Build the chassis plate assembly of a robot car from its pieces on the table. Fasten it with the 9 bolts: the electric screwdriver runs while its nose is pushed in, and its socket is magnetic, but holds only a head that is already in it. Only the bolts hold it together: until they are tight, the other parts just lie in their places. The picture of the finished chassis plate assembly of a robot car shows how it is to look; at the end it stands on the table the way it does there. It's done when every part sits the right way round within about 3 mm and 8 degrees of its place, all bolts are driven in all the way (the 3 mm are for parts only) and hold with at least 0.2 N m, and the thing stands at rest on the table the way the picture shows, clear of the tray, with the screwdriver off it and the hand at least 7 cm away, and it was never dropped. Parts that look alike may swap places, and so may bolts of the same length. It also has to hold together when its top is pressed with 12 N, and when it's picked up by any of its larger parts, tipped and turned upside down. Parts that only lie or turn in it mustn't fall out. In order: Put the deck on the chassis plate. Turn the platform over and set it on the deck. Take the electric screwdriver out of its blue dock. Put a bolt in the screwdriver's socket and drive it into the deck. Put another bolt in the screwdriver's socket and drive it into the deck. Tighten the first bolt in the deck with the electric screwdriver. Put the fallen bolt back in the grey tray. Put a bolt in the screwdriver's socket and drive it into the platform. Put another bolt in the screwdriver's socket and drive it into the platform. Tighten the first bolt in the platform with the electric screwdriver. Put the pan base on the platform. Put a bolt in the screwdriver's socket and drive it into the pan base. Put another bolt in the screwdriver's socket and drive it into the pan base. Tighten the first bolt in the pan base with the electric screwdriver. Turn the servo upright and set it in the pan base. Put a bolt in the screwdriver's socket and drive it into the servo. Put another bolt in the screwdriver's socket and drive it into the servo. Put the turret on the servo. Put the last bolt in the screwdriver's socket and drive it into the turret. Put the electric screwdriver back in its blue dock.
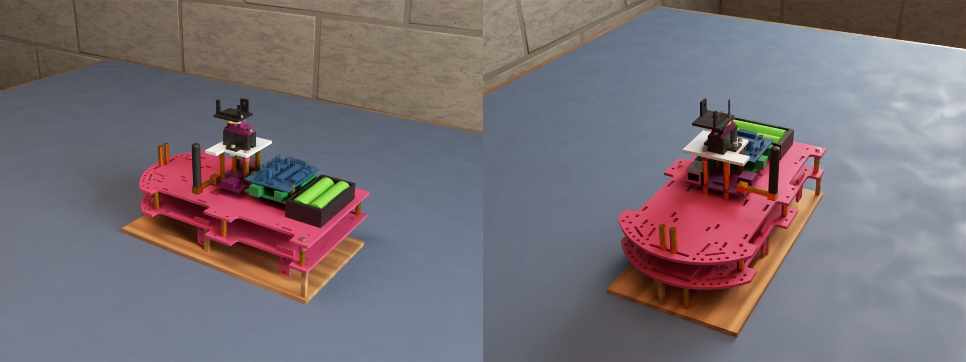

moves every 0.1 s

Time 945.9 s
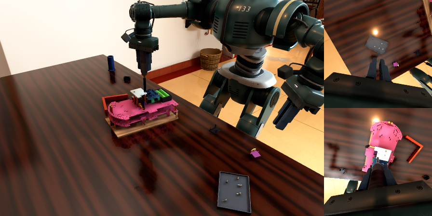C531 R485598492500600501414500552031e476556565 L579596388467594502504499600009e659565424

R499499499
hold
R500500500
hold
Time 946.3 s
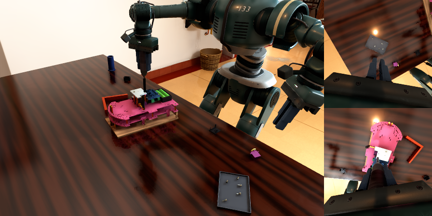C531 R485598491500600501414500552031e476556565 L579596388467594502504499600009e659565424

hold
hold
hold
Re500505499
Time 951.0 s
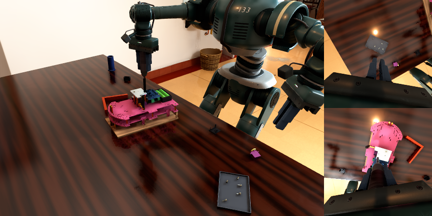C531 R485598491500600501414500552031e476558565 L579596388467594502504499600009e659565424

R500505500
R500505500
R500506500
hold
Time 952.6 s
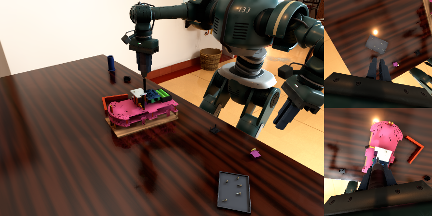C531 R485599491500600501414500552031e476558565 L579596388467594502504499600009e659565424

hold
hold
R500506500
hold
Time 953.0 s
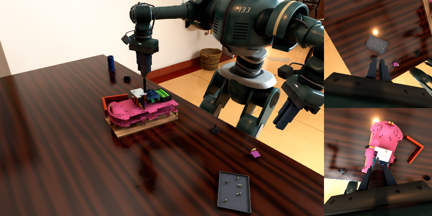C531 R485599491500600501414500552031e476558565 L579596388467594502504499600009e659565424

hold
hold
hold
hold
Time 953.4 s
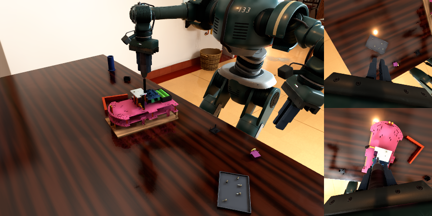C531 R485600491500600501414500552031e476558565 L579596388467594502504499600009e659565424

R500506500
hold
hold
hold
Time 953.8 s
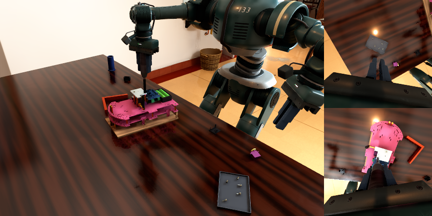C531 R485600491500600501414500552031e476558565 L579596388467594502504499600009e659565424

hold
R500506500
hold
hold
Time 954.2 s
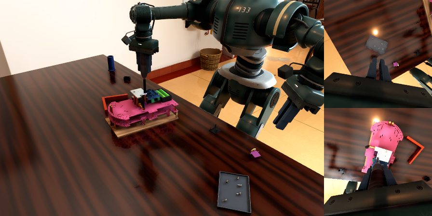C531 R485600491500600501414500551031e476558565 L579596388467594502504499600009e659565424

hold
hold
hold
Re501513499
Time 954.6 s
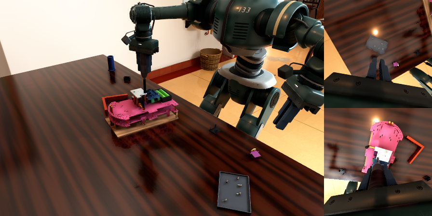C531 R485600491500600501414500552031e476558565 L579596388467594502504499600009e659565424

hold
hold
hold
hold
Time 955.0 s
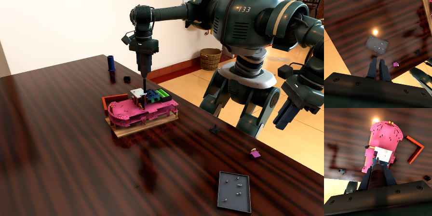C531 R485600491500600501414500552031e476561565 L579596388467594502504499600009e660564424

hold
hold
hold
hold
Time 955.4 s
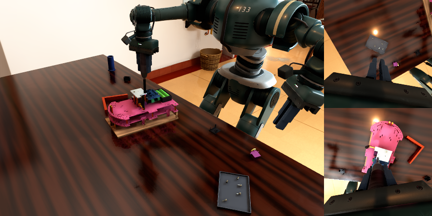C531 R485600491500600501414500552031e476561565 L579596388467594502504499600009e660564424

hold
hold
hold
hold
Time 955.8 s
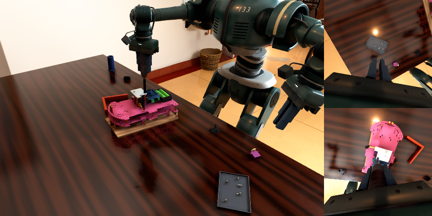C531 R485600491500600501414500552031e476561565 L579596388467594502504499600009e660564424

hold
hold
hold
hold
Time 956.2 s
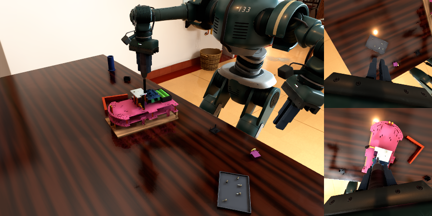C531 R485600491500600501414500552031e476561565 L579596388467594502504499600009e660564424

hold
hold
hold
hold
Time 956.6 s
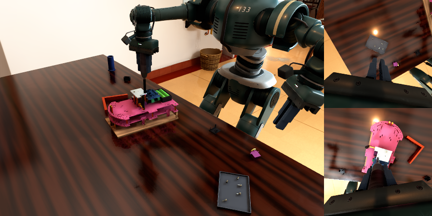C531 R485600491500600501414500552031e476561565 L579596388467594502504499600009e660564424

hold
hold
hold
hold
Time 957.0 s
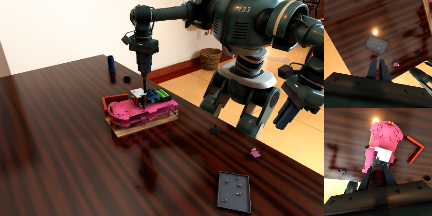C531 R485600491500600501414500552031e476561565 L579596388467594502504499600009e660564424

hold
hold
hold
hold
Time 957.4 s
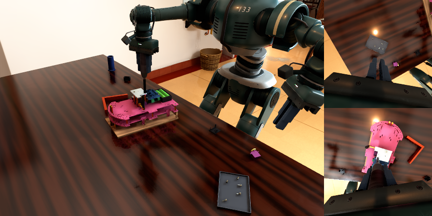C531 R485600491500600501414500552031e476561565 L579596388467594502504499600009e660564424

hold
hold
hold
hold
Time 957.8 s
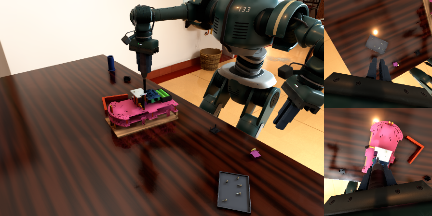C531 R485600491500600501414500552031e476561565 L579596388467594502504499600009e660564424

hold
hold
hold
hold
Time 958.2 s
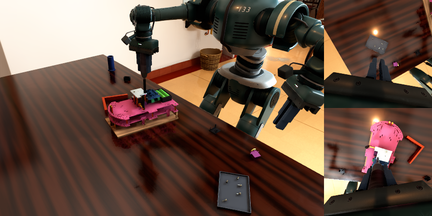C531 R485600491500600501414500552031e476561565 L579596388467594502504499600009e660564424

hold
hold
hold
hold
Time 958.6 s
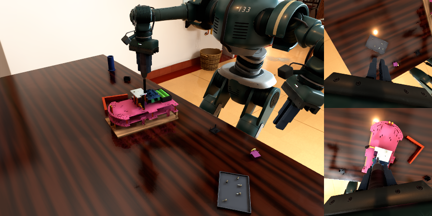C531 R485600491500600501414500552031e476561565 L579596388467594502504499600009e660564424

hold
R500501500
R500494500e499493501
R498486500e499483501 Le500501500
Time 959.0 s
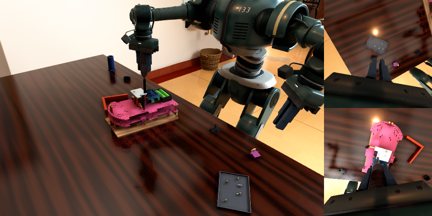C531 R485599491500600501414500552031e476560565 L579596388467594502504499600009e659566424

R496477501
R485478502
R474492503
R473499502
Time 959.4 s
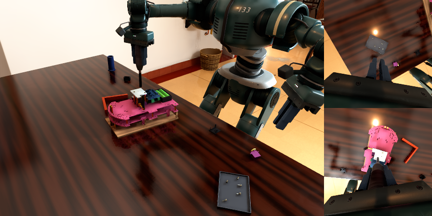C531 R479592492501600501414500552031e476554566 L579596388467594502504499600009e660565424

R481501502
R490501501
hold
hold
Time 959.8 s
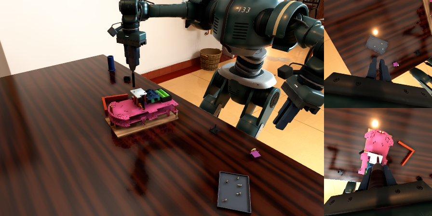C531 R473593492501600501414500552031e476555566 L579596388467594502504499600009e660565424

hold
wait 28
R500501500
R500504500
R500505500
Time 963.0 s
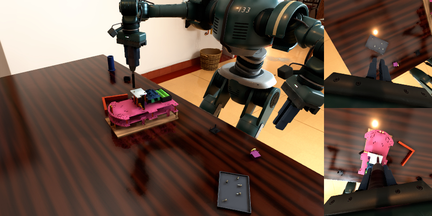C531 R473594492500600501414500552031e476555566 L579596388467594502504499600009e660565424

R500505500
R500505500
R500505500
R500504500
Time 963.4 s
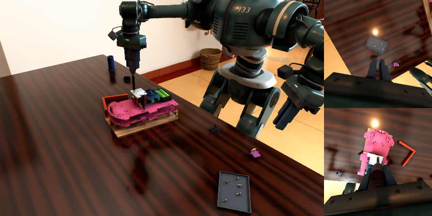C531 R473596492500600501414500552031e476556567 L579596388467594502504499600009e660565424

R500503500
R500503500
R500503500
R500503500
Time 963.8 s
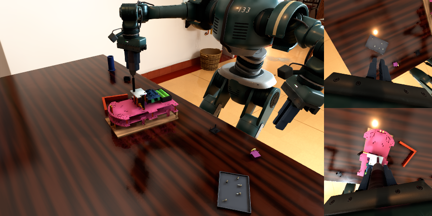C531 R473598492501600501414500552031e476557567 L579596388467594502504499600009e660565424

R500499500
hold
hold
hold
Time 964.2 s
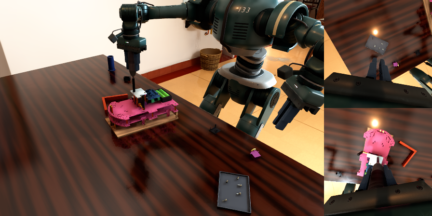C531 R473598492501600501414500552031e476557567 L579596388467594502504499600009e660565424

hold
hold
hold
hold
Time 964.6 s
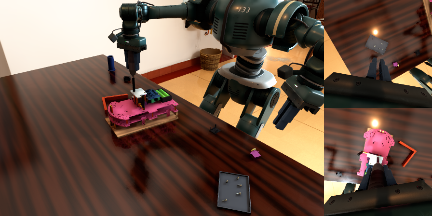C531 R473598492501600501414500552031e476557567 L579596388467594502504499600009e660565424

hold
hold
hold
R500501500
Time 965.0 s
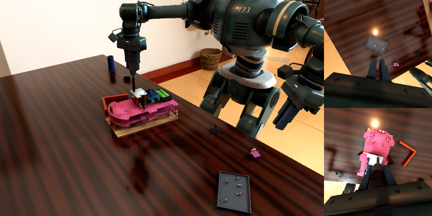C531 R473598492500600501414500552031e476557567 L579596388467594502504499600009e660565424

R500504500
R500506500
R500506500
hold
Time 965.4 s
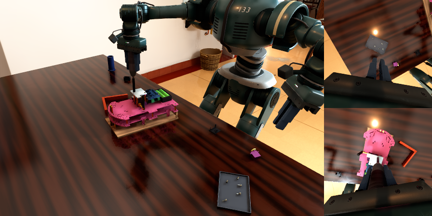C531 R473599492500600501414500552031e476557567 L579596388467594502504499600009e660565424

R499505500
R499505500
R499506500
hold
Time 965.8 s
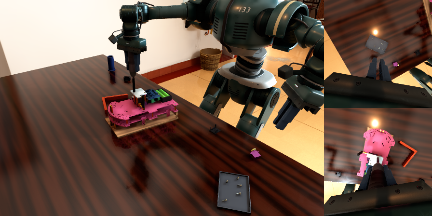C531 R473599492501600501414500552031e476558567 L579596388467594502504499600009e660565424

hold
hold
R500506500
hold
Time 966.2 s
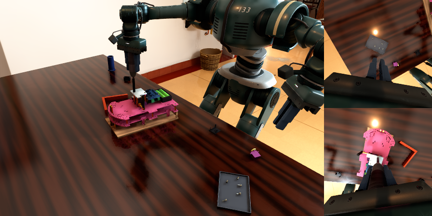C531 R473599492500600501414500552031e476558567 L579596388467594502504499600009e660565424

hold
hold
R499506500
hold
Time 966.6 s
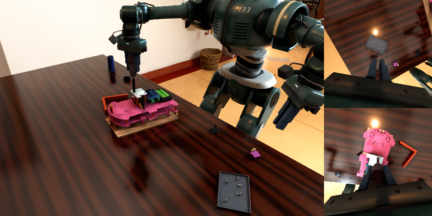C531 R473600492500600501414500552031e476558567 L579596388467594502504499600009e660565424

hold
hold
hold
R499506500
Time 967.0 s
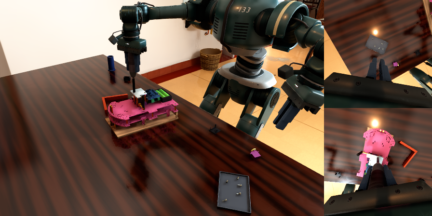C531 R473600492500600501414500552031e476558567 L579596388467594502504499600009e660565424

hold
hold
hold
hold
R500507500
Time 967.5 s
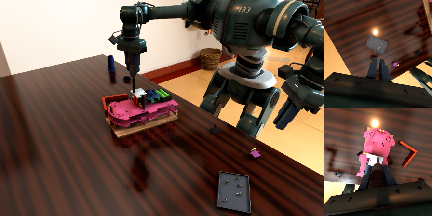C531 R473600492501600501414500551031e476558567 L579596388467594502504499600009e660565424

hold
hold
hold
hold
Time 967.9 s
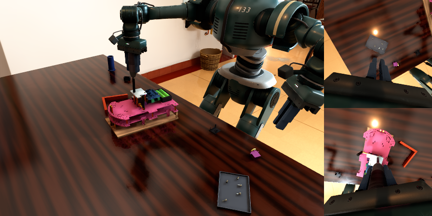C531 R473600492500600501414500552031e476558567 L579596388467594502504499600009e660565424

Re500510500
Le500500500
Re500506500
R499507500 Le501494501
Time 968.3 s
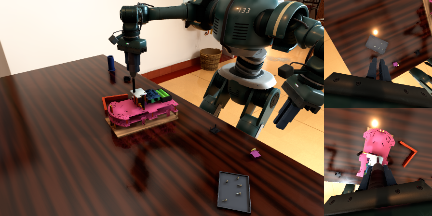C531 R473600492500600501414500552031e476559567 L579595388467594502504499600009e659565424

Re500505501
Le501496500
hold
hold
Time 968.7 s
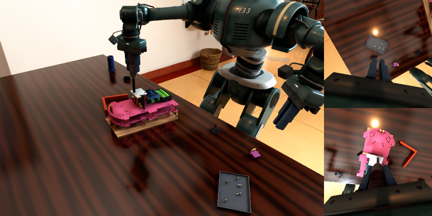C531 R473600492500600501414500552031e476559567 L579596388467594502504499600009e660565424

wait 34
R499506500
R499501500
R499495500
R499486501
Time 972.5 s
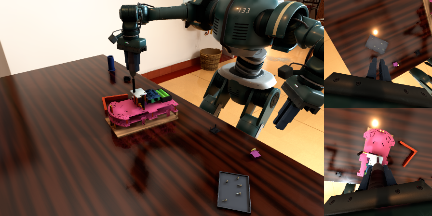C531 R473599492501600501414500552031e476559567 L579596388467594502504499600009e660565424

R499478504e499485503
R499480520e497483520 Le500499500
R498493539
R495502551
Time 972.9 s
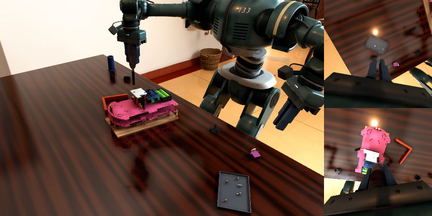C531 R472593501500600501414500552031e475555575 L579596388467594502504499600009e660565424

R495504553
R496506554
R497506553
R497506552
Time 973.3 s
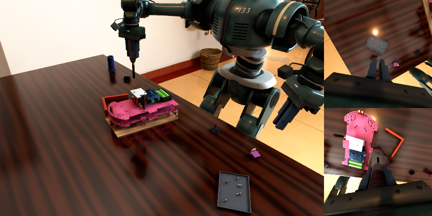C531 R470595524500600500414500552031e476557598 L579596388467594502504499600009e660565424

R497507550
R497506544
R497504537
R498502526
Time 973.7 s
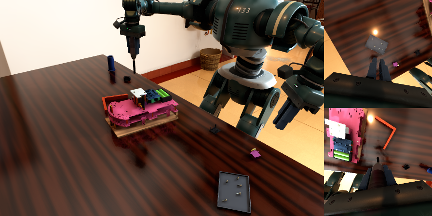C531 R469598543500600501414500552031e482558616 L579596388467594502504499600009e660565424

R499501517
R500500508
R500500503
hold
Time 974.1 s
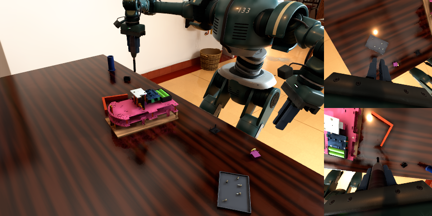C531 R469598548500600501414500552031e484558620 L579596388467594502504499600009e660565424

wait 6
B500499500
B500496500
B500492500
B500488500
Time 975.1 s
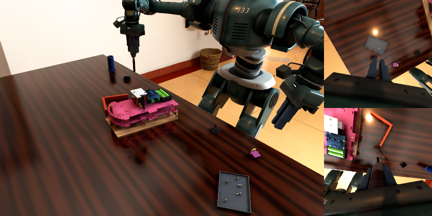C531 R468598549500600501414500552031e483558621 L578596389467594502504499600009e659565425

B500485500
B500481500
B500478500
B500475500
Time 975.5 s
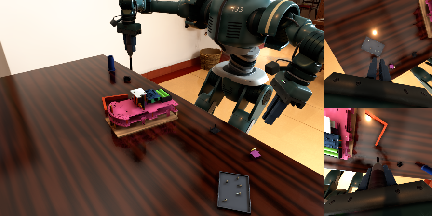C531 R463598555500600501414500552031e479558628 L573596396467594502504499600009e654565431

B500473500
B500470500
B500467500
B500466500
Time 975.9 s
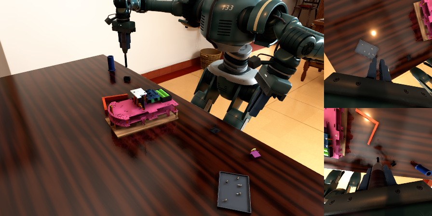C531 R455598565500600501414500552031e471558638 L565596406467594502504499600009e646565441

B500464500
B500463500
B500462500
B500461500
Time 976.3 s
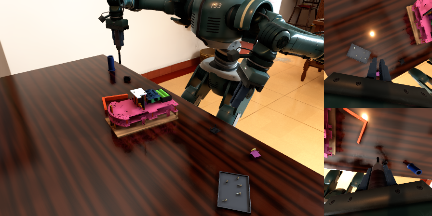C531 R445598577500600501414500552031e461558650 L555596418467594502504499600009e636565454

B500461500
B500461500
B499461500
B499462500
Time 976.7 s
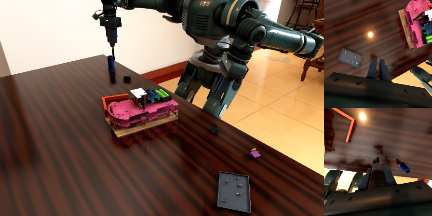C531 R435598591500600501414500552031e450558663 L545596431467594502504499600009e625565467

B500464500
B500465500
B500467500
B500469500
